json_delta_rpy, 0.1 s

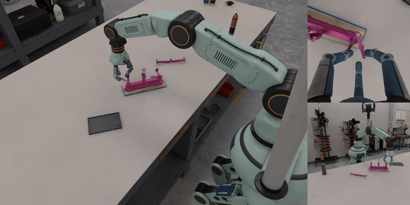R 664 36 87, 0 0 -100, 71 70 0, 32, tips 0 -24 147, 21 12 147, -20 12 146. Base. Camera -14 649 836, 42 -54 -73, -79 -61 -1

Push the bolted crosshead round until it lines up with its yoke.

{"arm": {"grip": 0.20}}
